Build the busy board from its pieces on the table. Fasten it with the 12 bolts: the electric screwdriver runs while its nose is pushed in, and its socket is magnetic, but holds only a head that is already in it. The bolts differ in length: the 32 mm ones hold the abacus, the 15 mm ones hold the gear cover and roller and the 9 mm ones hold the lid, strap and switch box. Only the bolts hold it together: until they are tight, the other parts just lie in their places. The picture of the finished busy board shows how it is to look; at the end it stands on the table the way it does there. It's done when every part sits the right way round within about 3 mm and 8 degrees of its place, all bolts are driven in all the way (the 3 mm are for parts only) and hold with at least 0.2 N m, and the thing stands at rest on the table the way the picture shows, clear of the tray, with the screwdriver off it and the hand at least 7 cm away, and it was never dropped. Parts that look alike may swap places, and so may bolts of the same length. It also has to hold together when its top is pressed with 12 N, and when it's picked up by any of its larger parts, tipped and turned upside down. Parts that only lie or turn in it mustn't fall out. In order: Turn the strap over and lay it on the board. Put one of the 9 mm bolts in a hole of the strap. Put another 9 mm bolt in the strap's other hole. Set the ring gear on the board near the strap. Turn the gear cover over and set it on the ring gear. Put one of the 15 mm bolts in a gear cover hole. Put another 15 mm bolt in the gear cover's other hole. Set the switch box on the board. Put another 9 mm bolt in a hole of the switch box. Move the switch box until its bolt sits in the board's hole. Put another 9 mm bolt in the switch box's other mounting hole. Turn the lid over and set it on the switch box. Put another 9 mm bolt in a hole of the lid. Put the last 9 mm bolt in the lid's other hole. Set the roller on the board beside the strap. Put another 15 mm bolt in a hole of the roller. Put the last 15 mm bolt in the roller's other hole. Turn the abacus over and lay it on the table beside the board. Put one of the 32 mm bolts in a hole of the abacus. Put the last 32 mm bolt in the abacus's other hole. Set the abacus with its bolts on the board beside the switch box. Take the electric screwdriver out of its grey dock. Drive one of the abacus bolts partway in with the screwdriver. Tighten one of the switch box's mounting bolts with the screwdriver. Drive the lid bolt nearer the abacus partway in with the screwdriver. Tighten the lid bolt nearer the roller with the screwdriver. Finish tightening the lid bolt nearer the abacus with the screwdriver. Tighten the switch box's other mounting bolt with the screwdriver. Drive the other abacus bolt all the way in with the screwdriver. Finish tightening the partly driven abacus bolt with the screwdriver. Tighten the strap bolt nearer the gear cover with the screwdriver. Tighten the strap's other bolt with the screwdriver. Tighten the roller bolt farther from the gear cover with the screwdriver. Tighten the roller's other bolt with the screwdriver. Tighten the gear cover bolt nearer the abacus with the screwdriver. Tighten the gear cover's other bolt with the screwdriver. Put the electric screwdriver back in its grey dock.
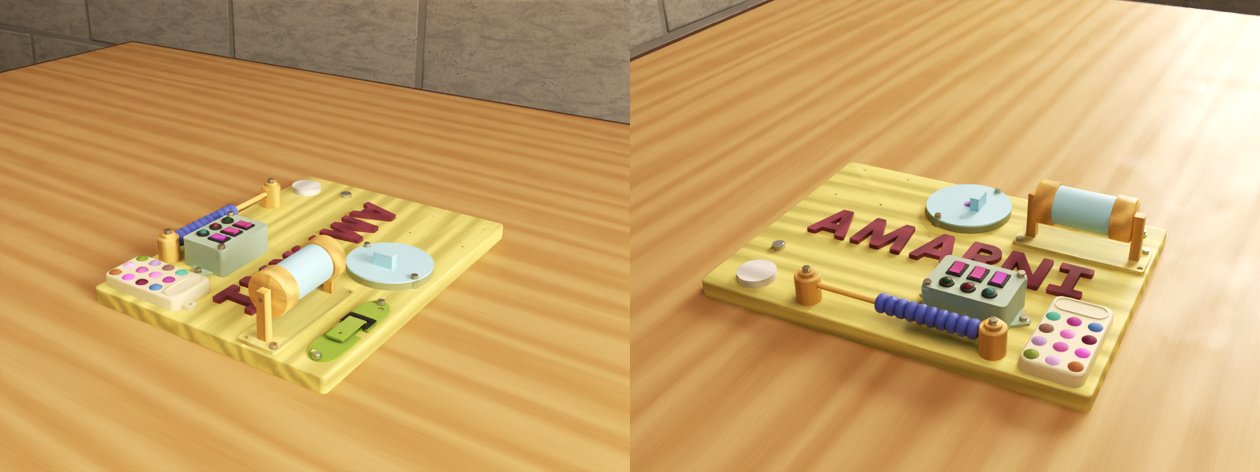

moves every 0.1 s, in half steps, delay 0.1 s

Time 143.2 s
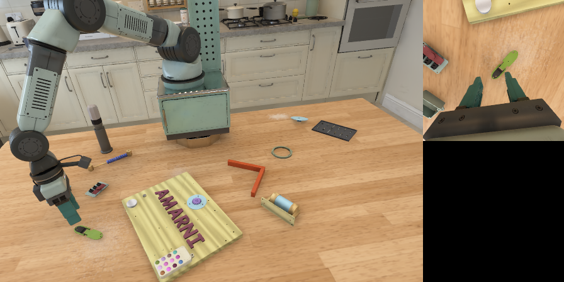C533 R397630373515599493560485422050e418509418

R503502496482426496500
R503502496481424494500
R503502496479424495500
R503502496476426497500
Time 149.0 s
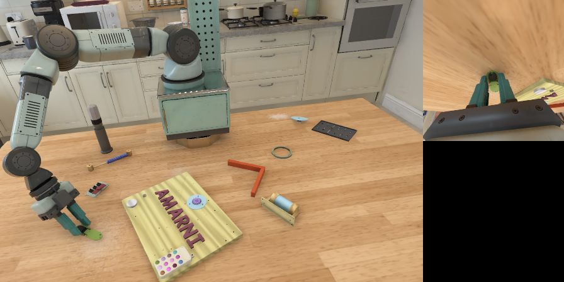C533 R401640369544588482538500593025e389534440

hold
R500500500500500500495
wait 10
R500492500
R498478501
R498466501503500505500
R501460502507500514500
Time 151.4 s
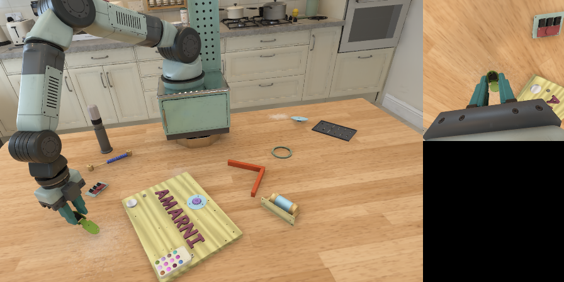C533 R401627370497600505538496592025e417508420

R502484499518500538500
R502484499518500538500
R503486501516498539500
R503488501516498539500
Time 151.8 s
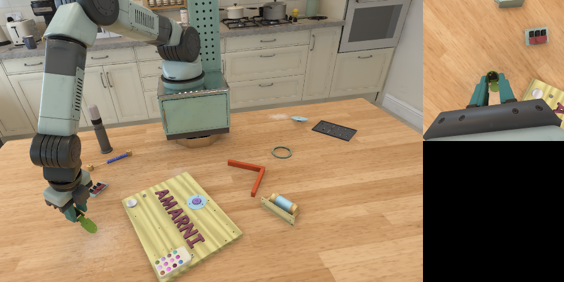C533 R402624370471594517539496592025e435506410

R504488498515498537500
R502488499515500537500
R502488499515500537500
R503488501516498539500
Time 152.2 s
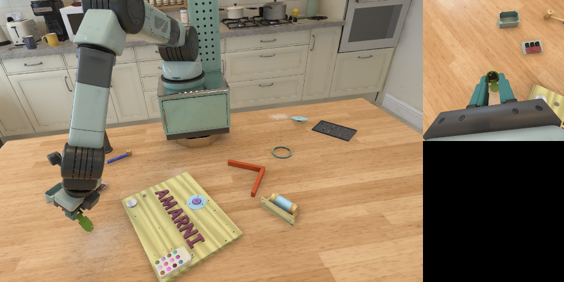C533 R402621370447581526540496592025e451511403

R504488500514498540500
R504492500514498540500
R506496499514498540500
R505496497514498540500
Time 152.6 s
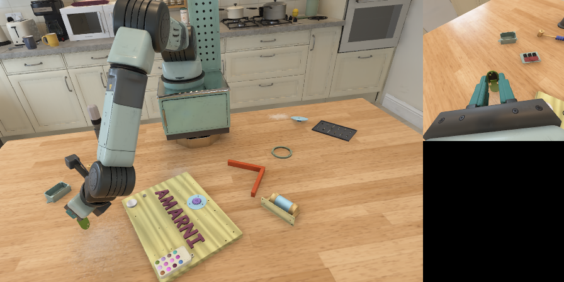C533 R403620369427560532539498592025e465521398

R505498497512498536500
R504504500510498533500
R505512502508498523500
R504522500505500513500
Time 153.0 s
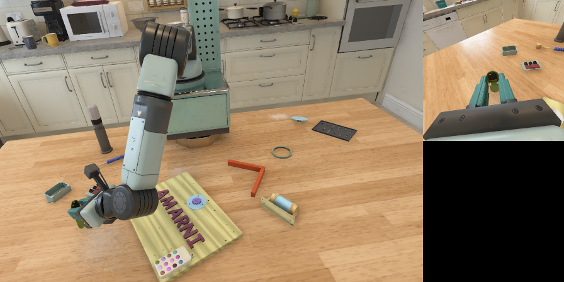C533 R404620369415539535538500592025e474533395

R504524498
R510522497
R521516493
R529510487
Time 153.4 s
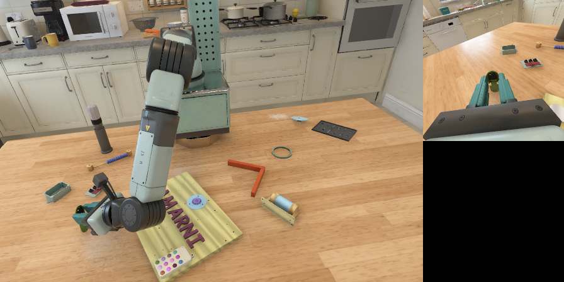C533 R406624368414537536538500592025e475539395

R533508485
R536510486
R534510487496500493500
R528512490493500483500
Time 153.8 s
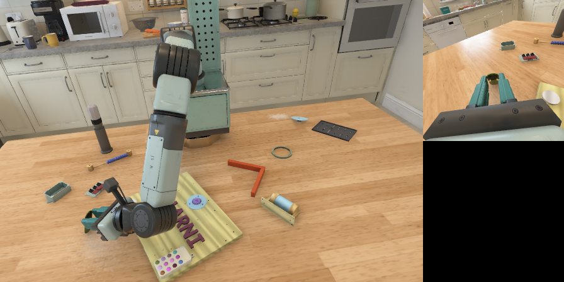C533 R413626366415539535538500592025e477541395

R522510491489500474500
R520512492487500471500
R515510494489500474500
R509508495492500480500
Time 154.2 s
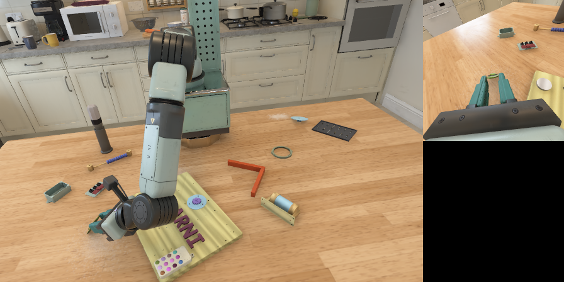C533 R417628364423556531538501592025e474532396

R505504497495500487500
hold
hold
hold
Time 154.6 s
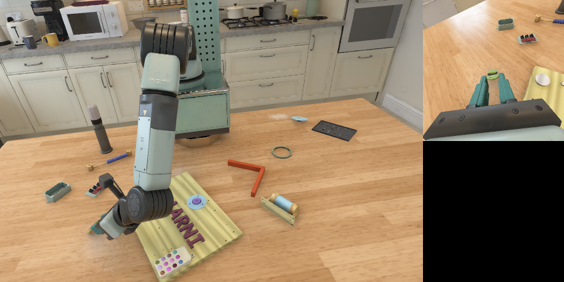C533 R418629363427561530538500592025e473530396

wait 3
R500502500499500498500
R503504501497500495500
R506506499495500487500
R510510497492500480500
R512514494490500472500
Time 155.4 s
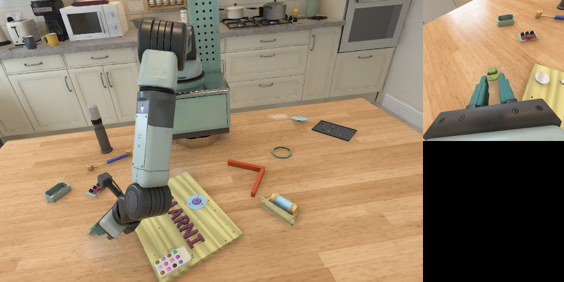C533 R420630363432568528538501592025e470526396

R514516493489500470500
R514516493488500468500
R512514494487500471500
R511510494488500472500
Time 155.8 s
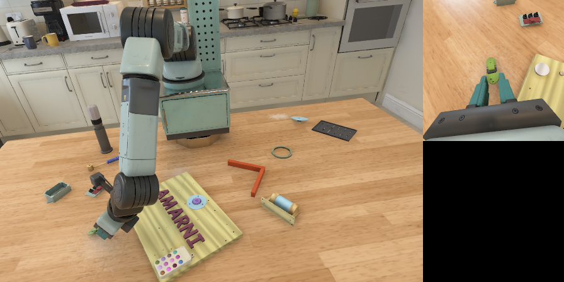C533 R422633362448582521538500593025e462520398

R507508496492500480500
R504504498495500487500
R502502499
hold
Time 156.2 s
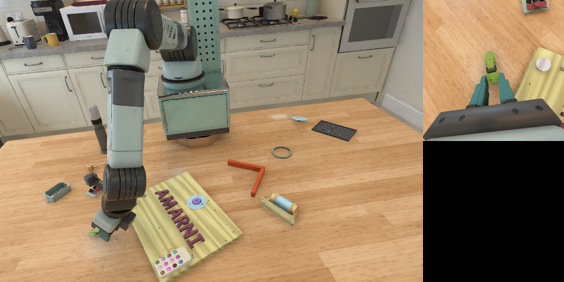C533 R423634361456588518538500592025e457517400

hold
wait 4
R502504499497500495500
R504508500494500488500
R504512500492500480500
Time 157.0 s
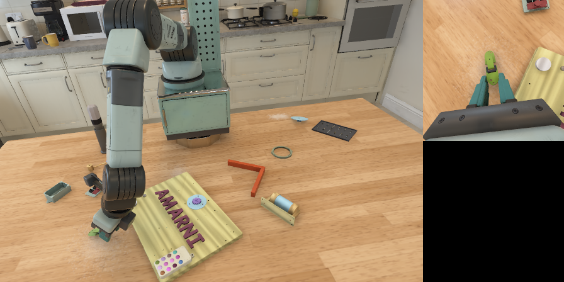C533 R424634361458589517538500593025e455517400

R505514497490502472500
R507516496487500466500
R509518495486500464500
R507518496484500465500
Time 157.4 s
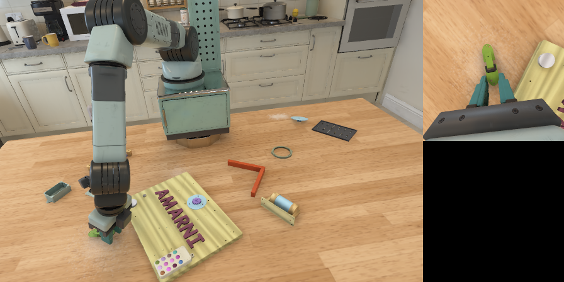C533 R425637361477597509538500592025e442515404

R504518498485500467500
R502516499489500474500
R502512499493500483500
R502506499497500490500
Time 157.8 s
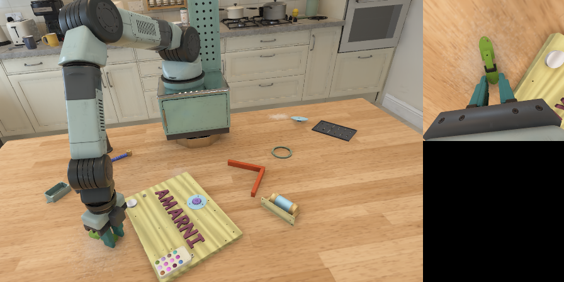C533 R426641360497600501538501592025e429517408

hold
hold
hold
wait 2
R500502500500500500514
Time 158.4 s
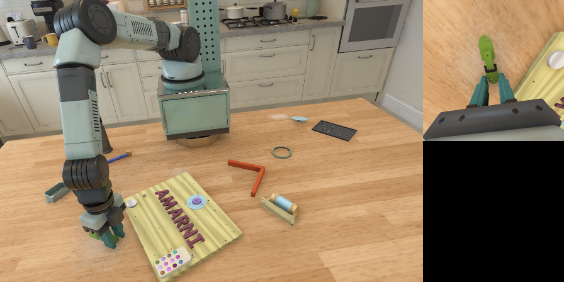C533 R426641360500600500538500592025e428517409

R500502500500500500513
hold
hold
hold
hold
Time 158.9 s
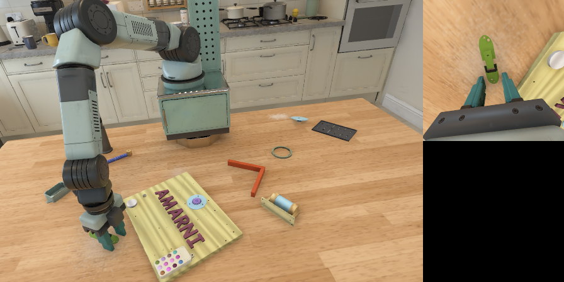C533 R426641360500600500538500592037e428517409

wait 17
R500496500
R500482500500502500500
R497470499500512500500
R496468502500534500500
R495474503500554500505
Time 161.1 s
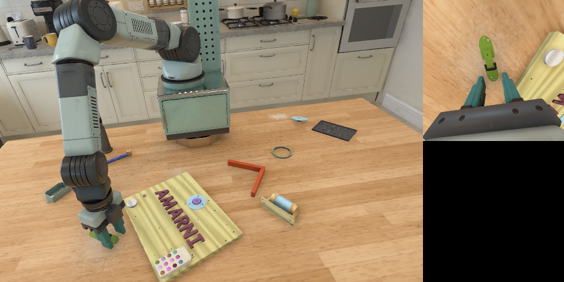C533 R426637360500600500544500590038e428513410

R493486504500570500500
R492496502500578500500
R493500504500582500500
R493498504500580500500
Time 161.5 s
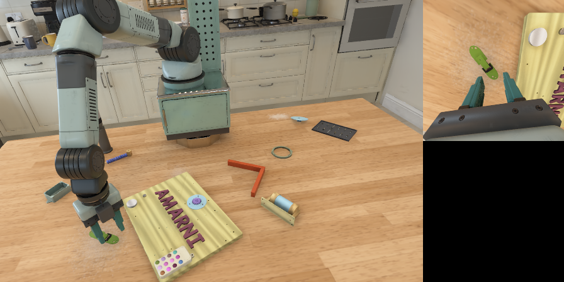C533 R424635361500600500582500557043e433511409

R493498504500580500500
R492500502500580500505
R492500502500580500500
R493500504500582500500
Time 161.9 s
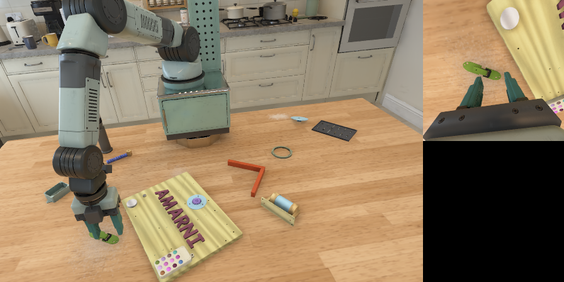C533 R423635361500600500600500503048e437510408

R493498504500582500500
R493498504500580500500
R493500504500580500500
R493502504500580500504
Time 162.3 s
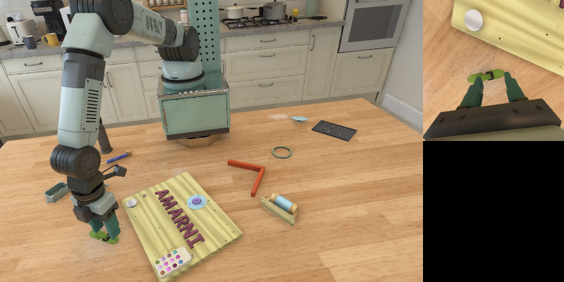C533 R422634362500600500585500447048e442510406

R493502504500580500500e515504494
R491500505500580500500
R493500504500582500497
R495500503502580499500
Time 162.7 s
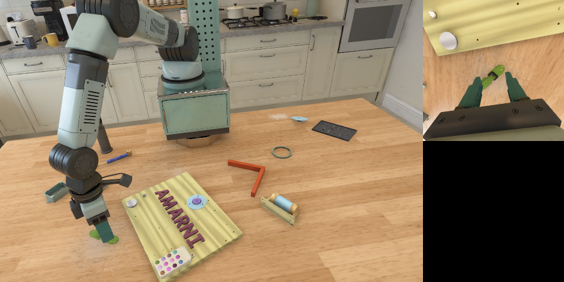C533 R420635363500600500541500409052e445510405

R495500503502580499500
R493500504500578500507
R495500503500568500500
R494500501500556500500
